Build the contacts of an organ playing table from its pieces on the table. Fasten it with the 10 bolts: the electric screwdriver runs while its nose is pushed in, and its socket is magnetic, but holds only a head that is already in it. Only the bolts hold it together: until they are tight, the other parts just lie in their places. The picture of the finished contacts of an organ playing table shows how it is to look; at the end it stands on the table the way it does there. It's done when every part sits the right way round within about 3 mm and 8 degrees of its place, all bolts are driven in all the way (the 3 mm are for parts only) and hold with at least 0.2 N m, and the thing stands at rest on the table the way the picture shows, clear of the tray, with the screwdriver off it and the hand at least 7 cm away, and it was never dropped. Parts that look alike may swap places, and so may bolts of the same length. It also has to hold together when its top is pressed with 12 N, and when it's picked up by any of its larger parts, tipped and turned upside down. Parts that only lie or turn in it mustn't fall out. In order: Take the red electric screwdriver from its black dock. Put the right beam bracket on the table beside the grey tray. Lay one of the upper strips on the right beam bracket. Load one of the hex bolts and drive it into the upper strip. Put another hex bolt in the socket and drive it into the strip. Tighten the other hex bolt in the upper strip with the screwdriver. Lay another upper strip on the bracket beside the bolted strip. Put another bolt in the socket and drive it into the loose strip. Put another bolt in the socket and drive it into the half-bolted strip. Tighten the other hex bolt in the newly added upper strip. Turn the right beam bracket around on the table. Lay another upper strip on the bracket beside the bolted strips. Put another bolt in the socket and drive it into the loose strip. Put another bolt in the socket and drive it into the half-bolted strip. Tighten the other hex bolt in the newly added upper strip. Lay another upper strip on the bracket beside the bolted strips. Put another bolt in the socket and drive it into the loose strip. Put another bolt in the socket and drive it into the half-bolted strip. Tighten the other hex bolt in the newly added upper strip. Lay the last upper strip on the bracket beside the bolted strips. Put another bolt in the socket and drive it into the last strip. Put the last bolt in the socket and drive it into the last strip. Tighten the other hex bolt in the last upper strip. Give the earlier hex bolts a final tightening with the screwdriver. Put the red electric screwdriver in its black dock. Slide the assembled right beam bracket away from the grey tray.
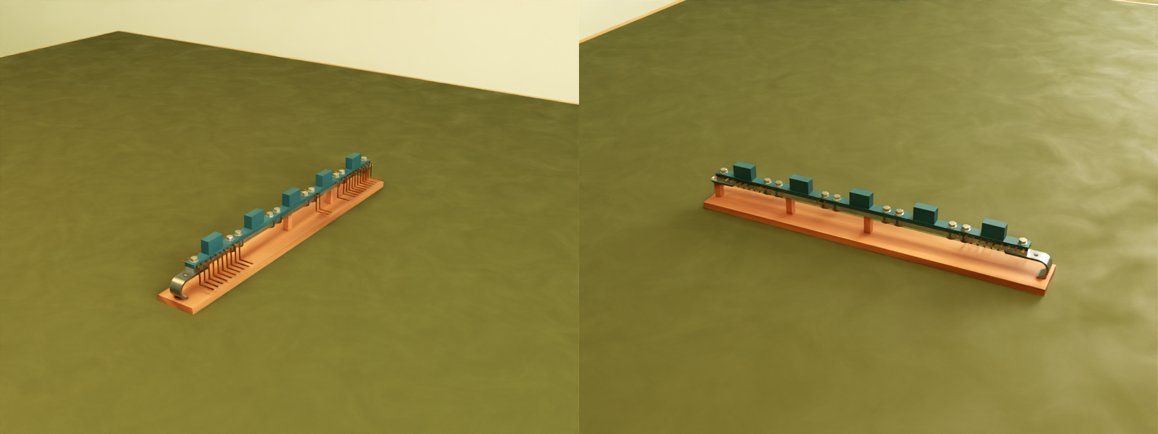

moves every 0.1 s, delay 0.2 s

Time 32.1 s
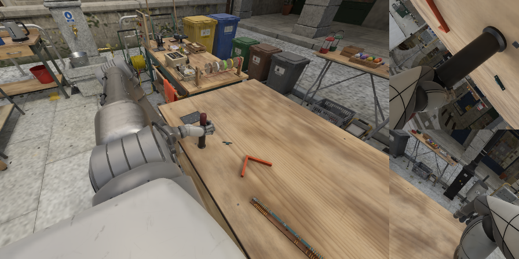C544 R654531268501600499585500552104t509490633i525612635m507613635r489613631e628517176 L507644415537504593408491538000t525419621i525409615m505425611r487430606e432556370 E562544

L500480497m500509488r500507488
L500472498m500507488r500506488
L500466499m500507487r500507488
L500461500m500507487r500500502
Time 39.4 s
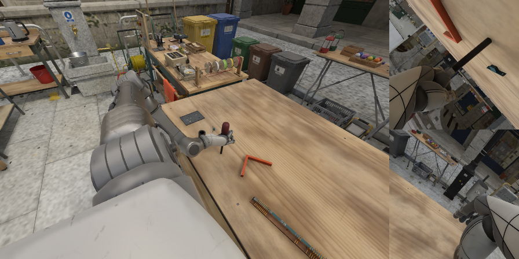C544 R656532264501600499587500550104t509490633i525612635m507613635r489613631e627518173 L539646400539501592408488538000t524420622i525415605m505447580r487449580e444571373 E562544

Li500519491m500491516r500494510
Lt504484488i500517494m500490514r500494509
Lt505480485i500514493m500492508r500494506
Lt505478483i499512494m500496504r500497504
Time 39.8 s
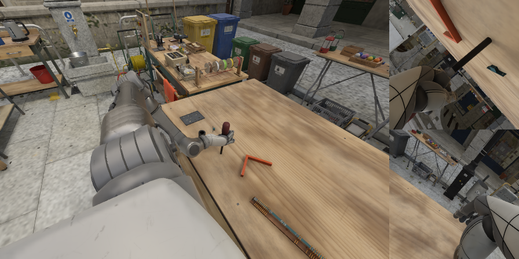C544 R656532264501600499587500550104t509490633i525612635m507613635r489613631e627518173 L539646400538501592408488538000t524424624i525421603m505442593r487445589e444571373 E562544

L499501499t506475480m500499501
L500503499t505477482i499512495
L500505499t505479484i500503499m500501499r500501499
L500507499t505480485
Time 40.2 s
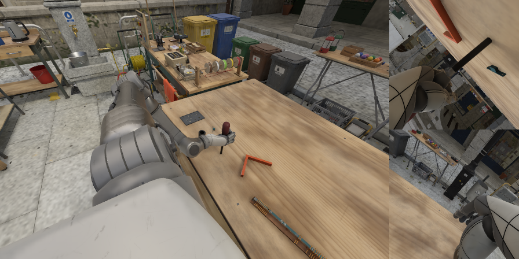C544 R656532264501600499587500550104t509490633i525612635m507613635r489613631e627518173 L539646400538501592408489538000t523425625i525424602m505435601r487440595e444571373 E562544

L499507499i499504498m500501498
L499505499i499504498m500501498r500501498
L499503498
L500502498i500504498m500501498
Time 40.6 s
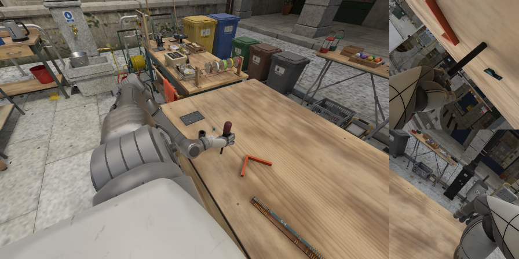C544 R656532264501600498587500550104t509490633i525612635m507613635r489613631e627518173 L539649400539501592408489538000t524422623i525420602m505436600r487441594e444573373 E562544

Lr500501499
L500499499
hold
hold
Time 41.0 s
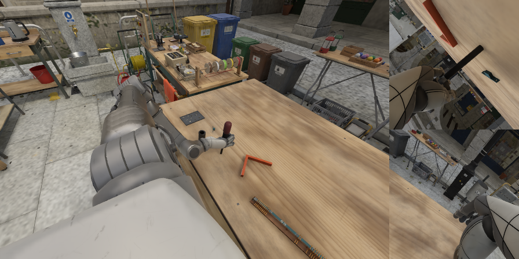C544 R656532264501600499587500550104t509490633i525612635m507613635r489613631e627518173 L539651400539501592408488538000t525419622i525418600m505437597r487442592e445575373 E562544

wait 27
Lt503487490
Lt502491493i499509498m500501499
Lt502493493i499521492m500506494r500503497
Lt501500493i498529482m500512487r500510491
Lt500504489i498533472m500515481r501515481
Lt501502489i497525473m500512481r502514478
Li498513483
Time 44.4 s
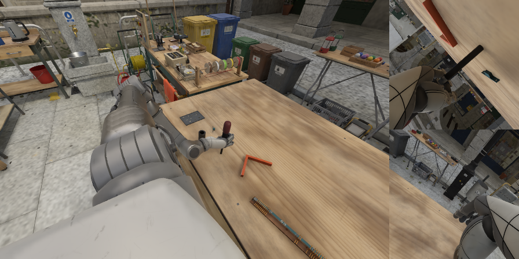C544 R656532264501600499587500550104t509490633i525612635m507613635r489613631e627518173 L539651400539501592408488538000t523425624i525429598m505443591r487445589e445575373 E562544

Lt501498495i499506490m500503493r501503490
Li499503492m501501495r501500493
Lt501496495i499503492m501500495r501497492
Lt501496496m501500494r501497491
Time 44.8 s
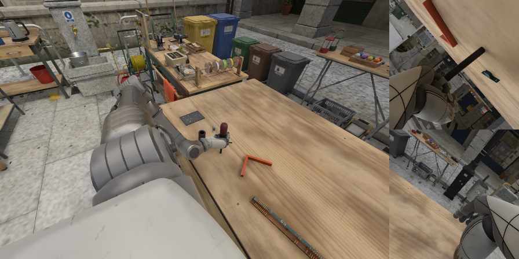C544 R656532264501600499587500550104t509490633i525612635m507613635r489613631e627518173 L539651400539501592408489538000t523433617i523453574m505457574r489460571e445575373 E562544

L499496499i500502492m500500493r500497491
L500493499t501496496i500501493m500499494r500497491
L500488499i500501493r500496491
L500482499m500497496r500495492
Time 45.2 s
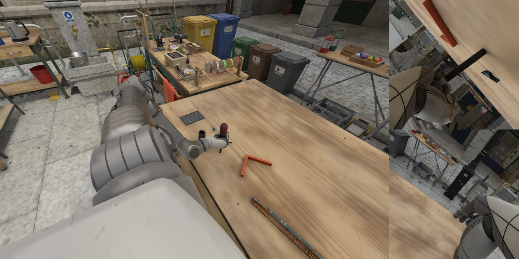C544 R656532264501600499587500550104t509490633i525612635m507613635r489613631e627518173 L539650400538501592408488538000t523434616i522455571m506459570r490462566e444575373 E562544

L499478499t501496497i499500493r500494493
L500477498i499499493m500496496
L500480498m500495496r500493494
L500486499e502488502
